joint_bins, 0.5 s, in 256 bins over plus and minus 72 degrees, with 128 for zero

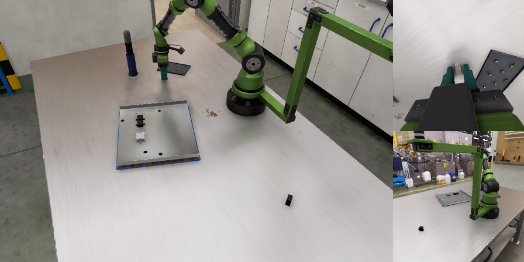R joints 30 39 -32 105 16 51 -72, 239 -344 16, 0 0 -100, -34 -94 0, 26. Camera 634 802 752, -33 -66 -67, -90 44 0

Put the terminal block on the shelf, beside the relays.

128 128 128 128 128 128 128 21
